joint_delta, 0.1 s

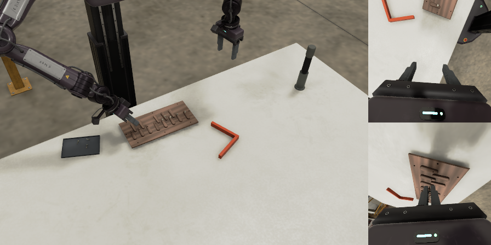R joints 43 51 -94 96 -22 -9 11, 390 -101 68, 18 52 -83, -94 -14 -30, 6. L joints 103 71 -122 115 -70 -5 52, 390 328 254, 0 0 -100, -98 -17 0, 68. Torso joints 882. Base. Camera 1350 -430 1148, -59 34 -74, 50 86 0

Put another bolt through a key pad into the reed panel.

R476431546414468624609494 B500500500
